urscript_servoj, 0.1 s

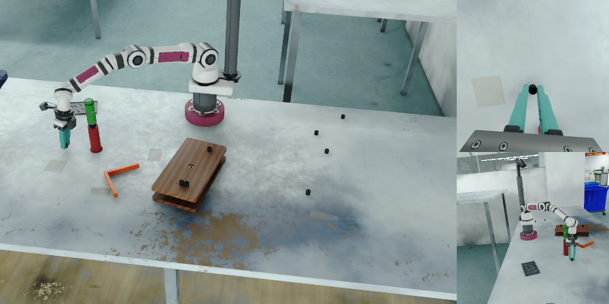R joints 54 73 39 -28 73 -147, 325 -494 29, -4 -16 -99, -97 23 0, 16. Camera 1758 244 1191, -79 -6 -62, -11 99 4
servoj([0.9392, 1.2781, 0.6842, -0.4916, 1.2777, -2.5641])
rq_move(203)

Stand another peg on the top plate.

servoj([0.8836, 1.2738, 0.6422, -0.5303, 1.3531, -2.5409])
rq_move(222)
